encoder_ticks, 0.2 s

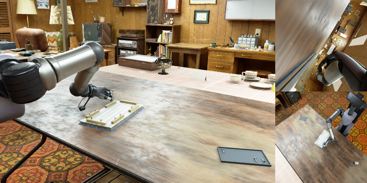R joints 104 0 46 87 33 77 -123, 610 1 39, 55 -74 -40, 81 58 4, 0, tips 15 33 90, 16 44 92, 5 37 59, -8 34 53. Torso joints 641. Base. Camera -303 -856 438, 76 59 -27, 62 -79 1
3235,2044,2567,3039,2428,2924,643,0,15,33,90,16,44,92,5,37,59,-8,34,53,641,0,0,2048

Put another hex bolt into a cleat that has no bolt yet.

3231,2043,2564,3039,2425,2926,648,0,15,33,89,16,43,91,5,37,59,-8,34,53,641,0,0,2048
